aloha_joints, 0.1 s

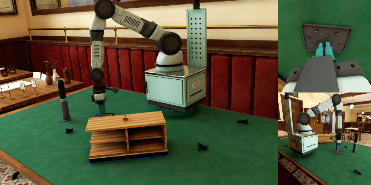R joints 38 52 -1 122 6 6 1, 299 -270 33, 0 0 -100, -71 -70 0, 10. Camera 1178 846 573, -69 -66 -30, -67 74 -8
[0.666, 0.911, -0.015, 2.124, 0.105, 0.109, 0.016, 0.10]

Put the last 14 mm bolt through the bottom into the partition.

[0.667, 0.925, -0.013, 2.116, 0.105, 0.100, 0.015, 0.11]
